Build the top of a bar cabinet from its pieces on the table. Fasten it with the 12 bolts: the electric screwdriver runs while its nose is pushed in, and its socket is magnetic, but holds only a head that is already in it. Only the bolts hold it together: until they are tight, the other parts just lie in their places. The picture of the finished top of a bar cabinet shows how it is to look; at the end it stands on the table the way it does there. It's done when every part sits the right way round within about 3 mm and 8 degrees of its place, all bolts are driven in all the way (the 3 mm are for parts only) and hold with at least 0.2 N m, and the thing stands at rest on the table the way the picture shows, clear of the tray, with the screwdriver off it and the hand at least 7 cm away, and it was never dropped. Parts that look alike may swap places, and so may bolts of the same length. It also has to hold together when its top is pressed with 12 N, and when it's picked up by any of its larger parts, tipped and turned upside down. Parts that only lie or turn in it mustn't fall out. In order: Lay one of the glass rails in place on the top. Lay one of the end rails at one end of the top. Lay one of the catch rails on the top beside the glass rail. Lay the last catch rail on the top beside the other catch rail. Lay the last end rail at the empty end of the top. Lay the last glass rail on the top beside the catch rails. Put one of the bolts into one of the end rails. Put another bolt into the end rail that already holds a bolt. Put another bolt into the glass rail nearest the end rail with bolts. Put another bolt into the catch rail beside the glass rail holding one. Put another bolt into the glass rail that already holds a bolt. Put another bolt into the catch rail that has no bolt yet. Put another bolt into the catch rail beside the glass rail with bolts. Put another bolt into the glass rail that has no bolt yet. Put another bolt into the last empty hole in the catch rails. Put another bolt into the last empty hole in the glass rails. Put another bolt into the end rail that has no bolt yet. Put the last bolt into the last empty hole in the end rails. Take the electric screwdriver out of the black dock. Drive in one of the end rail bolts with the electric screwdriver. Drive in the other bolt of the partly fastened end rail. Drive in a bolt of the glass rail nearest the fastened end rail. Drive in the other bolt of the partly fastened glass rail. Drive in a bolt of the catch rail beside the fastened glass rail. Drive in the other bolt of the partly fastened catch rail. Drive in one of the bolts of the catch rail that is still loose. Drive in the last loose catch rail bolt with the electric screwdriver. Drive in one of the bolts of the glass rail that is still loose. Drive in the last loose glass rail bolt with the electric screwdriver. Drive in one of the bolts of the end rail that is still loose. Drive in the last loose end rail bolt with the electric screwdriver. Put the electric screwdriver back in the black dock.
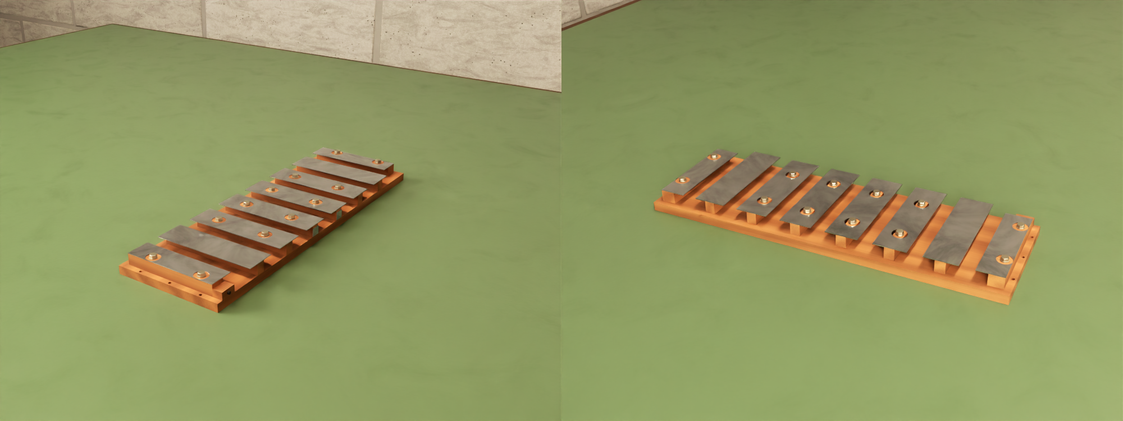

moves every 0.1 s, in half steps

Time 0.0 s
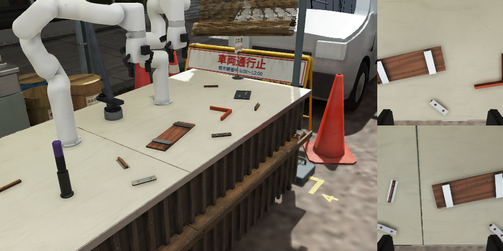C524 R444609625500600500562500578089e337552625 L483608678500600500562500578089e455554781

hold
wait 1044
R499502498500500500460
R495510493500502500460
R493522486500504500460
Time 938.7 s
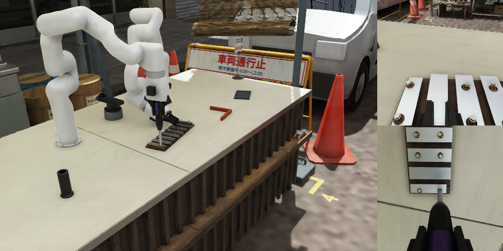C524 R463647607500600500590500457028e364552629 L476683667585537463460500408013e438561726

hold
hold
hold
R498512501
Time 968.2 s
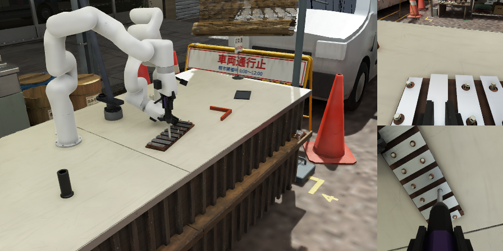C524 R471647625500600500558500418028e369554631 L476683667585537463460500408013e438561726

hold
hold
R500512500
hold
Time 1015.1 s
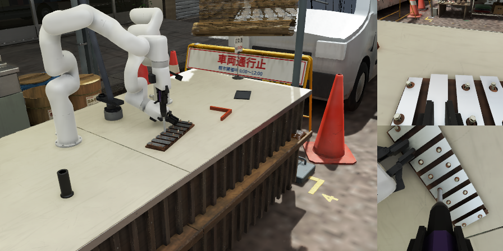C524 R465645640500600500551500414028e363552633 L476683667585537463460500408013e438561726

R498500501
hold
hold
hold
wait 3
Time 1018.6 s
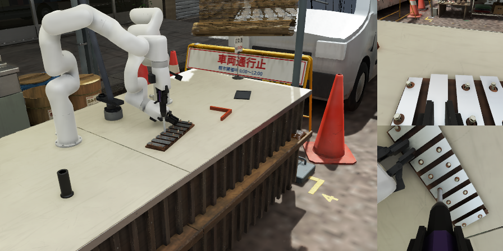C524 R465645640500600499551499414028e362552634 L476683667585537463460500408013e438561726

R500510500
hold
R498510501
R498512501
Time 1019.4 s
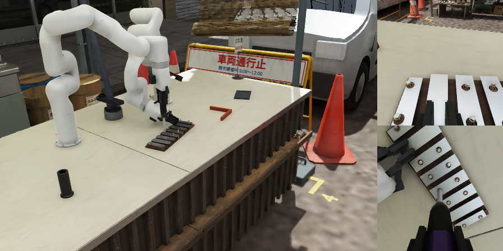C524 R465646640500600499551499414028e363552633 L476683667585537463460500408013e438561726

hold
R497512499
hold
hold
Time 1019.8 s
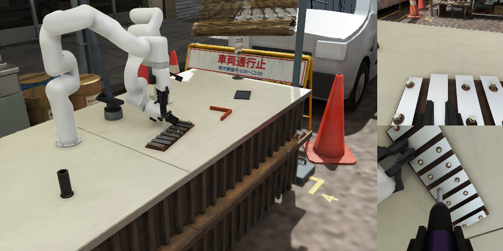C524 R465646640500600499551499414028e363552633 L476683667585537463460500408013e438561726

R498512501
hold
R498514501
hold
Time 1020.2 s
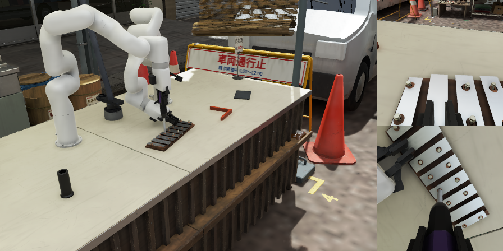C524 R465646640500600499551499414028e363552633 L476683667585537463460500408013e438561726

hold
hold
hold
hold
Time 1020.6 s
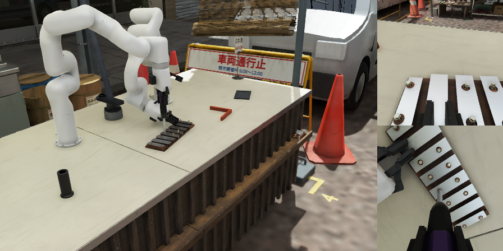C524 R465646640500600499551499414028e363552633 L476683667585537463460500408013e438561726

hold
hold
R497512499
R497514499
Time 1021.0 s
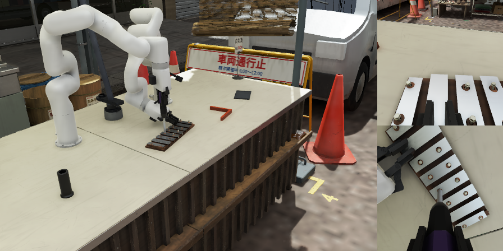C524 R465646640500600499551499414028e363552633 L476683667585537463460500408013e438561726

hold
hold
hold
hold
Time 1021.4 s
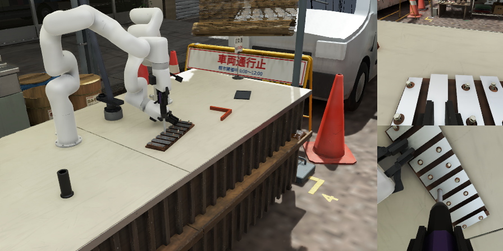C524 R465647640500600499551500414028e363552633 L476683667585537463460500408013e438561726

hold
hold
hold
hold
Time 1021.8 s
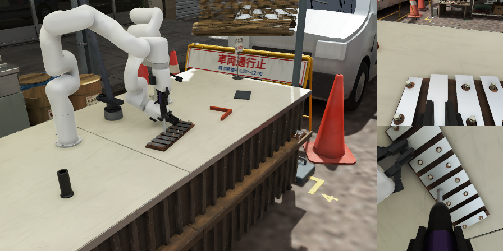C524 R465647640500600499551500414028e363552633 L476683667585537463460500408013e438561726

R498514501
hold
hold
hold
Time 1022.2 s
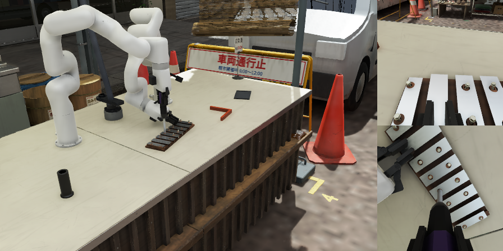C524 R465647640500600499551500414028e364552633 L476683667585537463460500408013e438561726

R497512499
hold
hold
hold
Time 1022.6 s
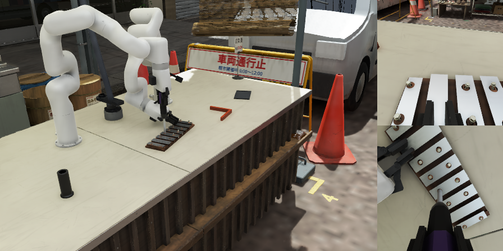C524 R465647640500600499551500414028e364552633 L476683667585537463460500408013e438561726

R498514501
hold
hold
hold
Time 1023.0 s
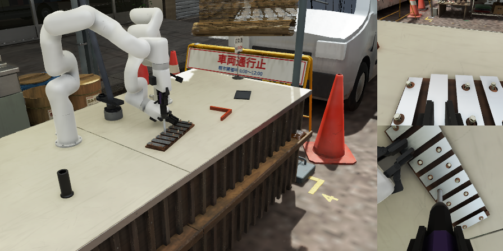C524 R465647640500600499551500414028e364552633 L476683667585537463460500408013e438561726

R497512499
hold
hold
hold
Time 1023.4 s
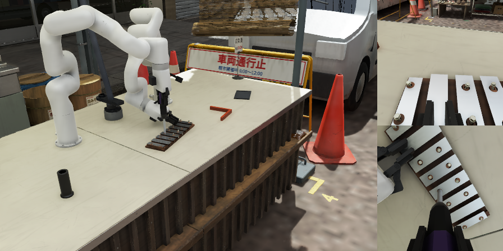C524 R465647640500600499551500414028e364552633 L476683667585537463460500408013e438561726

R497514499
hold
hold
hold
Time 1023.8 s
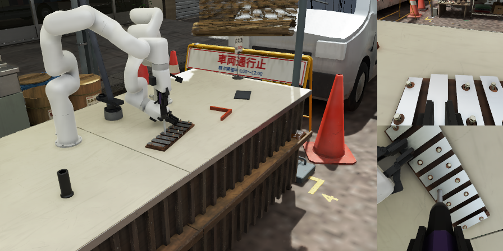C524 R465647640500600499551500414028e364552633 L476683667585537463460500408013e438561726

hold
hold
hold
hold
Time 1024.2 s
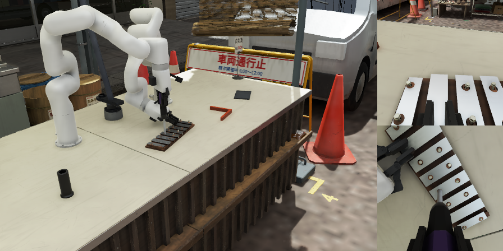C524 R465647640500600499551500414028e364552633 L476683667585537463460500408013e438561726

hold
hold
R498514501
hold
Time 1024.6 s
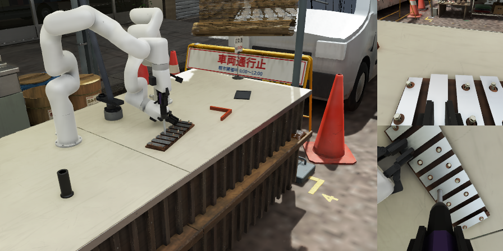C524 R465647640500600499551500414028e364552633 L476683667585537463460500408013e438561726

hold
hold
R497512499
hold
hold
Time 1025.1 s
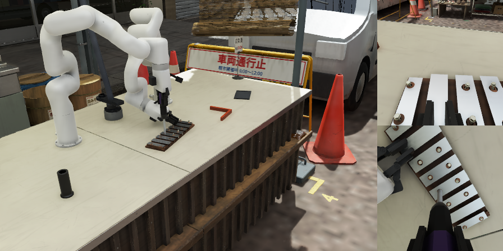C524 R465647640500600499551500414028e364552633 L476683667585537463460500408013e438561726

hold
hold
hold
hold
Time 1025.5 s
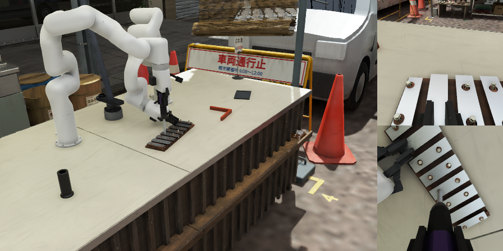C524 R465647640500600499551500414028e364552633 L476683667585537463460500408013e438561726

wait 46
R497504499
R497494499
R497478499
R499468498
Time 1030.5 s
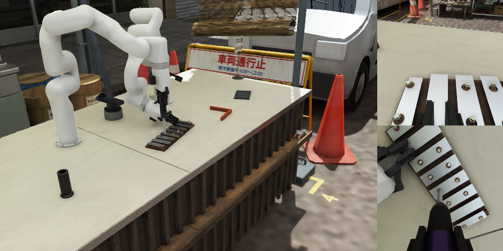C524 R464646640501600500551499414028e362552633 L476683667585537463460500408013e438561726

R507466495501502502500
R518478488500506500500
R533492477500514500500
R544496472500518500500
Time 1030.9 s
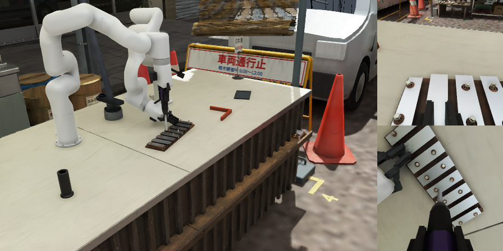C524 R468641638501600500546500411028e364552633 L476683667585537463460500408013e438561726

R535504473500514500500
R525508483499508498500
R513504494499504498500
R504500499
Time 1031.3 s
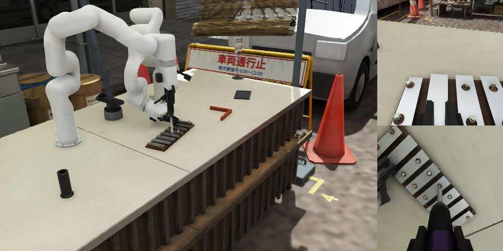C524 R474643634500600499540499408028e370554630 L476683667585537463460500408013e438561726

hold
hold
hold
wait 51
R505502504
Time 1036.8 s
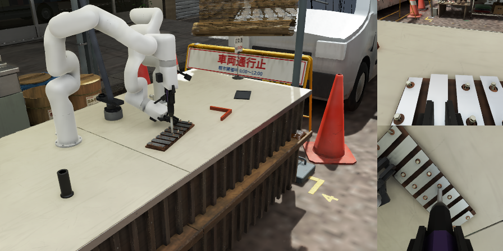C524 R474642634500600499540499408028e370554630 L476683667585537463460500408013e438561726

R512506506
R509506506
R504502502
R500500500
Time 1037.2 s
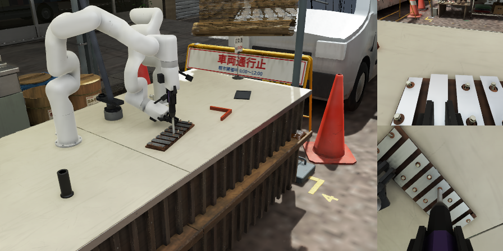C524 R476644635500600499540499408028e372554630 L476683667585537463460500408013e438561726

R498504501
R497504502
R497502502
R497500502
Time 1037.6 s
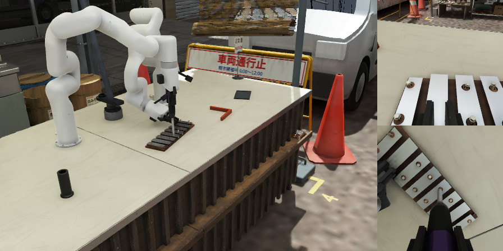C524 R475644635500600499539499408028e372554630 L476683667585537463460500408013e438561726

R498498504
R499498503
R503498501
R503500498
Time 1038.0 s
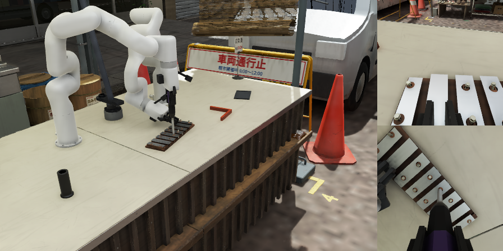C524 R475644635501600499540499408028e372554630 L476683667585537463460500408013e438561726

R505500497
hold
hold
R500500500
R500502500
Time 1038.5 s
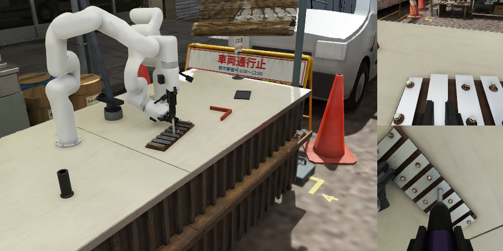C524 R476645635500600499540499408028e372555630 L476683667585537463460500408013e438561726

hold
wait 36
R499500498
R501498497
R501500497
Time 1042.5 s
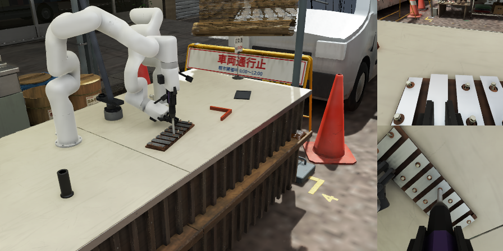C524 R476645635500600500540499408028e372554630 L476683667585537463460500408013e438561726

R501500497
hold
hold
hold
hold
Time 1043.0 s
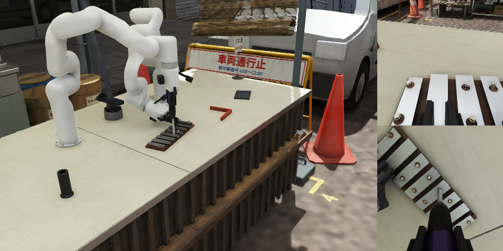C524 R476645635501600500540500408028e372554630 L476683667585537463460500408013e438561726

hold
hold
hold
hold
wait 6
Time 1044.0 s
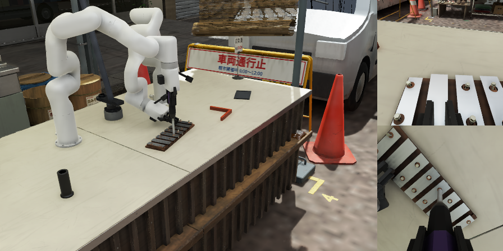C524 R476645635500600500540499408028e372554630 L476683667585537463460500408013e438561726

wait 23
R500500500
R500504500
R500510500
R500514500
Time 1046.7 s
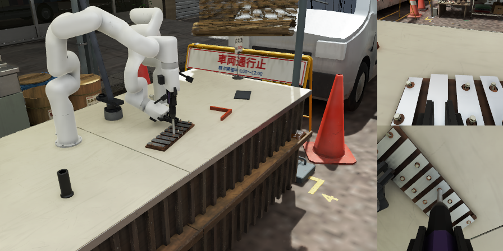C524 R476645635500600500539500408028e373555630 L476683667585537463460500408013e438561726

R498514501
R497512499
R497514499
hold
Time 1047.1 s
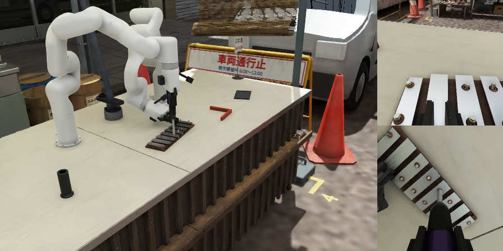C524 R476646635500600499540499408028e373555630 L476683667585537463460500408013e438561726

hold
hold
R497514499
hold
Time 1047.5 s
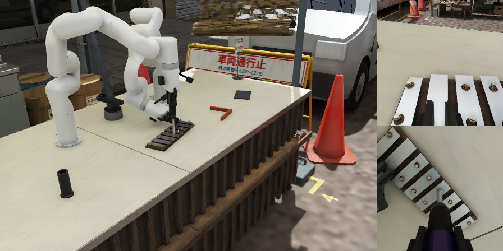C524 R476646635500600500540500408028e373555630 L476683667585537463460500408013e438561726

R497514499
R497514499
hold
hold
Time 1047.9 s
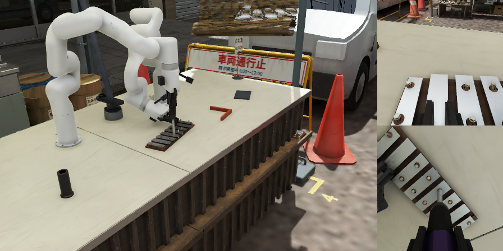C524 R476646635500600500540500408028e373555630 L476683667585537463460500408013e438561726

R497514499
hold
R497516499
hold
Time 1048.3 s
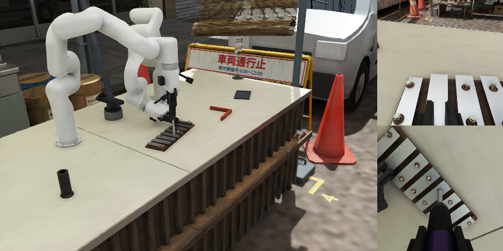C524 R476646635500600500540500408028e373555630 L476683667585537463460500408013e438561726

hold
R497514499
hold
hold
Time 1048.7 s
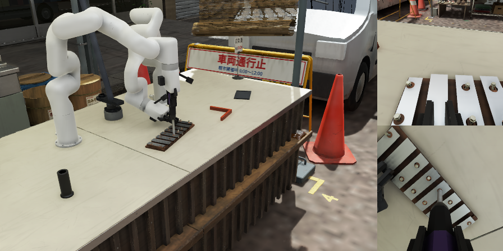C524 R476646635500600500540500408028e373555630 L476683667585537463460500408013e438561726

R497514499
hold
R497514499
hold
